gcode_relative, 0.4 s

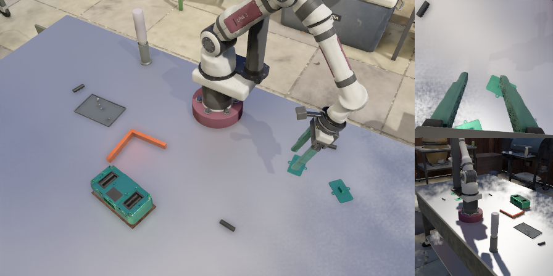R 129 320 100, 19 -32 -93, -91 -40 -5, 54. Camera 783 442 936, -54 -34 -77, -52 86 -1

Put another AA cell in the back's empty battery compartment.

G91 G1 X-51.3 Y29.3 Z-0.9 A3.7 B11.2 C23.4 S53.6
